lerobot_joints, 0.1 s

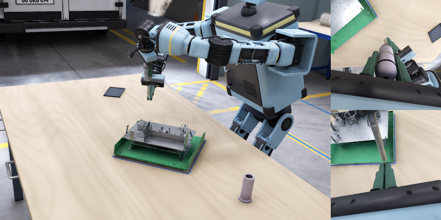R joints 91 58 -94 117 -121 29 14, 494 -144 893, 43 61 -67, 82 -57 1, 2. L joints 114 -2 -82 51 109 -90 53, 540 -81 1048, -23 -31 -92, 2 -95 32, 36. Torso joints 449. Base. Camera 1226 1378 1546, -44 -81 -39, -89 45 6
{"right_j1.pos": 91.3, "right_j2.pos": 58.0, "right_j3.pos": -94.0, "right_j4.pos": 116.9, "right_j5.pos": -120.6, "right_j6.pos": 28.5, "right_j7.pos": 13.5, "right_grip.pos": 1, "left_j1.pos": 113.6, "left_j2.pos": -2.1, "left_j3.pos": -82.1, "left_j4.pos": 51.2, "left_j5.pos": 108.6, "left_j6.pos": -90.5, "left_j7.pos": 53.3, "left_grip.pos": 33, "t1.pos": 449.2, "forward.pos": 0.0, "left.pos": 0.0, "turn_left.pos": 0.0}

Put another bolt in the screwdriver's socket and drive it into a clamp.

{"right_j1.pos": 91.4, "right_j2.pos": 58.0, "right_j3.pos": -94.0, "right_j4.pos": 117.0, "right_j5.pos": -120.5, "right_j6.pos": 28.6, "right_j7.pos": 13.5, "right_grip.pos": 0, "left_j1.pos": 113.3, "left_j2.pos": -1.7, "left_j3.pos": -82.1, "left_j4.pos": 52.3, "left_j5.pos": 108.6, "left_j6.pos": -90.1, "left_j7.pos": 54.0, "left_grip.pos": 0, "t1.pos": 449.3, "forward.pos": 0.0, "left.pos": 0.0, "turn_left.pos": 0.0}
